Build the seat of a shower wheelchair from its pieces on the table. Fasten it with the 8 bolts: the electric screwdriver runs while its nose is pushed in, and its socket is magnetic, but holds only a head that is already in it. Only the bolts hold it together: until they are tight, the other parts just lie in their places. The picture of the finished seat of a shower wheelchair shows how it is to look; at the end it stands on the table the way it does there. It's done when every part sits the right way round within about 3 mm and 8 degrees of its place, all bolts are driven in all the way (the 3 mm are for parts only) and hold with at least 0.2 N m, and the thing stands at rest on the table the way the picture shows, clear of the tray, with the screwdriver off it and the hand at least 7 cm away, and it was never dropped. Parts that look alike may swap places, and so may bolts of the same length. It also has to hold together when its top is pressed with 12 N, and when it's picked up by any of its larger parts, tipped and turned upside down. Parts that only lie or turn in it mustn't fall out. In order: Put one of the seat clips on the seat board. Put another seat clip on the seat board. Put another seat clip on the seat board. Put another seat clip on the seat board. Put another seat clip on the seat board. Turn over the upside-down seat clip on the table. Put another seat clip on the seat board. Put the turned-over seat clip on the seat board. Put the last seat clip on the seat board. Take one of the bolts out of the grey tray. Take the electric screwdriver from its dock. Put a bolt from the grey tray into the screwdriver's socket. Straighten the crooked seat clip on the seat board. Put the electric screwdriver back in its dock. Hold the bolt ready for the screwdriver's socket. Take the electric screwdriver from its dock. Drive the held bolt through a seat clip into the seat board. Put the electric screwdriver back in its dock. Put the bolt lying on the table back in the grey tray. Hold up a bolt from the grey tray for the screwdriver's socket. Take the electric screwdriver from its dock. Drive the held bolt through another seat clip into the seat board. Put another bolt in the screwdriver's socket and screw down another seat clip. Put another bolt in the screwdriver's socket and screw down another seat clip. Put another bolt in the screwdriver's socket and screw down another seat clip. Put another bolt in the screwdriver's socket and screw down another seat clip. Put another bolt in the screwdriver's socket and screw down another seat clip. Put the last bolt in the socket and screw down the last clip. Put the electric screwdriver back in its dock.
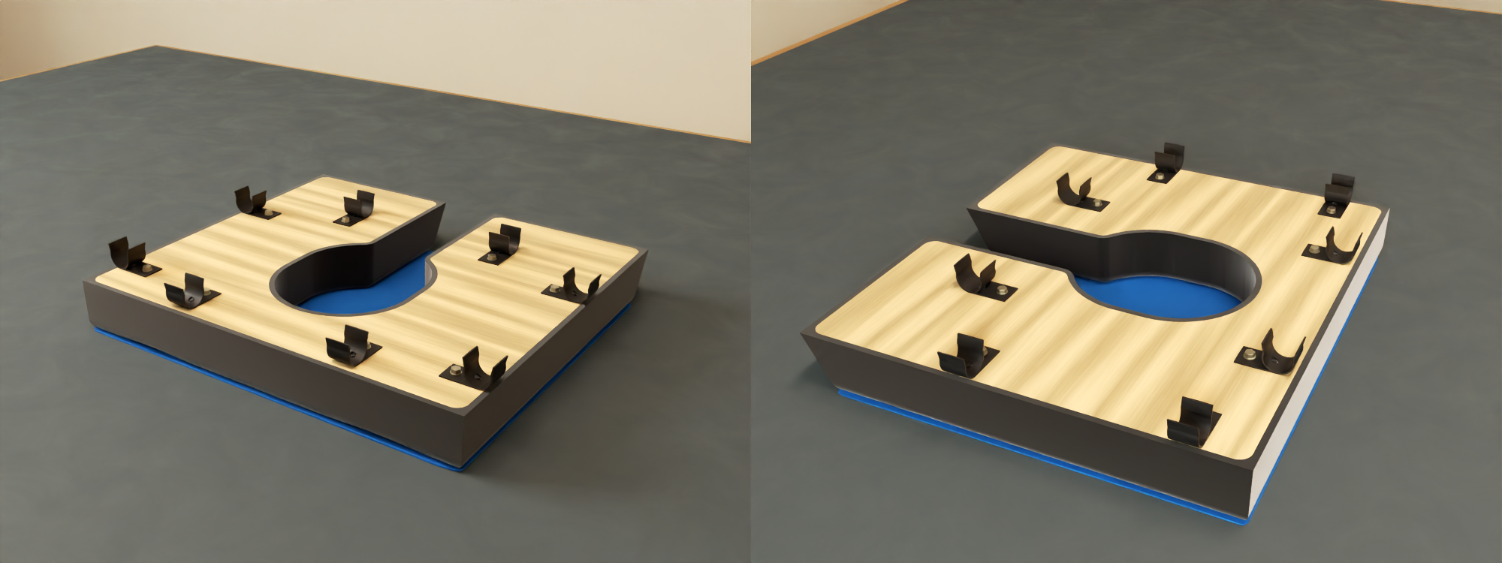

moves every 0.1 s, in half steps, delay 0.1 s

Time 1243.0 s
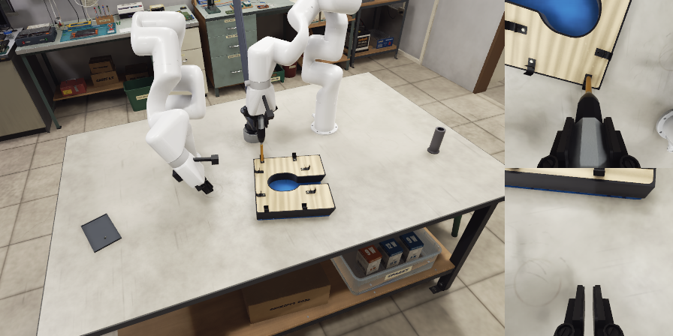C540 R446709474544590506513500401008e418592556 L496676524498600502405499469029e569591598

hold
L500504500
hold
hold
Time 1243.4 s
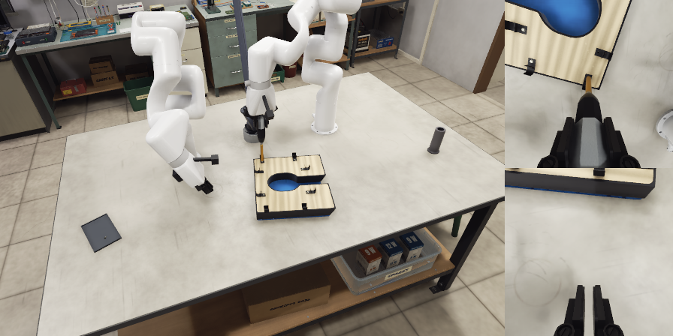C540 R446709474544590506513500401008e418592556 L496676524498600502405499469029e569591598

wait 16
L502502500
L502498500500500500500
L500496502
L497496504498500498500
L495496503496500497500
